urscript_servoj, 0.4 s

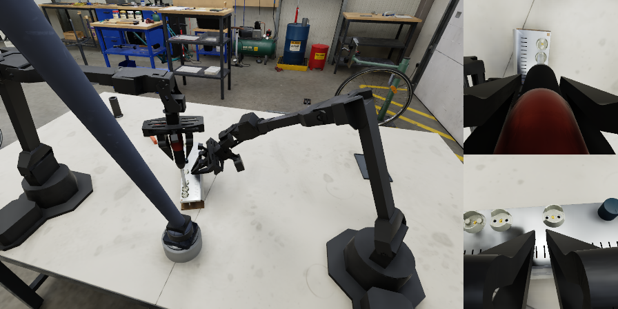R joints 60 30 93 58 41 88, 231 56 52, -26 66 -71, 93 38 0, 10. L joints 78 12 83 0 84 101, 150 57 179, 0 -2 -100, -39 92 -2, 34. Camera -310 -211 571, 77 20 -60, 26 -97 1
servoj([1.0509, 0.5169, 1.6307, 1.0074, 0.7168, 1.5339]) # right
rq_move(218) # right
servoj([1.3538, 0.2086, 1.4518, 0.0029, 1.4646, 1.7576]) # left
rq_move(122) # left

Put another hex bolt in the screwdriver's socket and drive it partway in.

rq_move(217) # right
servoj([1.3541, 0.2085, 1.4250, 0.0027, 1.4922, 1.7596]) # left
rq_move(164) # left
